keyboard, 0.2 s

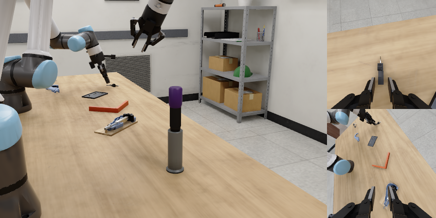R -84 108 1188, -43 82 38, 89 45 3, 28. L -318 352 1772, 33 94 8, 20 1 -98, 28. Camera 1163, 0 29 96, 100 0 0

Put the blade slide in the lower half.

L> f7 w1
